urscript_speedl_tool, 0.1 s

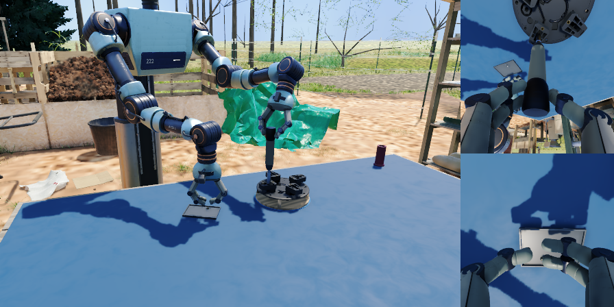R -72 483 926, 0 100 0, -100 0 10, 11, tips 0 -14 129, 12 13 131, -12 14 131. L 139 276 1039, -30 86 -42, 81 0 -58, 26, tips 0 22 144, 12 -22 146, -12 -21 146. Base. Camera 1289, 0 32 95, 100 0 0

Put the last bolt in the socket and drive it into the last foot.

speedl(in_tool([0.000, 0.000, 0.000, 0.00, 0.00, 0.00]), a=5) # right
rq_move(233) # right
set_thumb([0.000, 0.000, 0.000]) # right
set_index([0.000, 0.000, 0.000]) # right
set_middle([0.000, 0.000, 0.000]) # right
speedl(in_tool([-0.005, -0.003, -0.015, 0.00, 0.00, 0.00]), a=5) # left
rq_move(232) # left
set_thumb([0.000, 0.000, 0.000]) # left
set_index([0.000, 0.000, 0.000]) # left
set_middle([0.000, 0.000, 0.000]) # left
set_base([0.000, 0.000, 0.00])
